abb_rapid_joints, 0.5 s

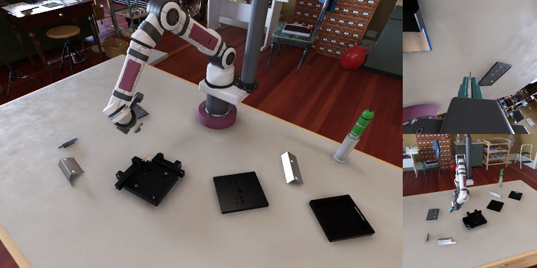R joints 9 47 97 -52 77 -16, 315 -160 68, -44 -40 -80, 19 -92 35, 6. Camera 693 424 652, -59 -43 -68, -60 80 1
MoveAbsJ [8.5,47.1,97.0,-52.0,76.7,-15.7], vmax, fine, tool0;
g_MoveTo 6.0;

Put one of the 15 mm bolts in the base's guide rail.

MoveAbsJ [-10.2,57.8,87.8,-70.7,95.4,-37.3], vmax, fine, tool0;
g_MoveTo 0.0;
